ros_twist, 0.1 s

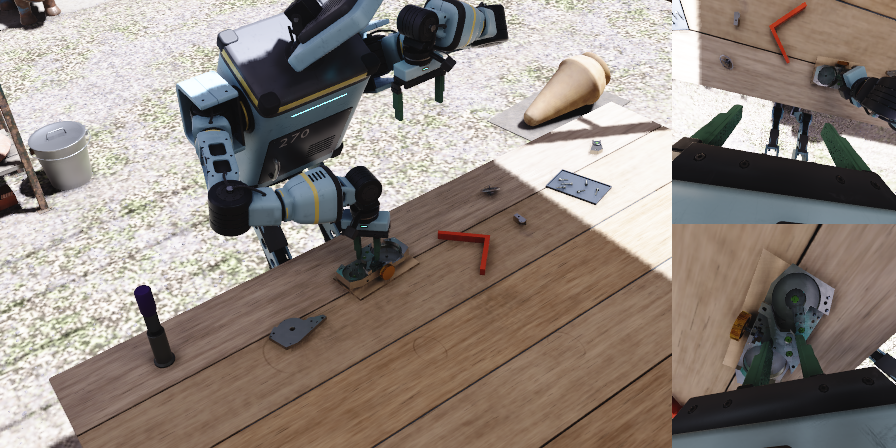R 463 -78 49, 0 0 -100, -72 -70 0, 33. L 413 131 360, 0 0 -100, 0 -100 0, 110. Base. Camera 1666 -882 1288, -67 40 -62, 57 82 -8

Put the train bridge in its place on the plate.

right_twist: {linear: {x: -0.004, y: 0.002, z: -0.005}, angular: {x: 0.00, y: 0.00, z: 0.00}}
right_gripper: {position: 0.000}
left_twist: {linear: {x: 0.000, y: 0.000, z: 0.000}, angular: {x: 0.00, y: 0.00, z: 0.00}}
left_gripper: {position: 0.110}
cmd_vel: {linear: {x: 0.000, y: 0.000}, angular: {z: 0.00}}
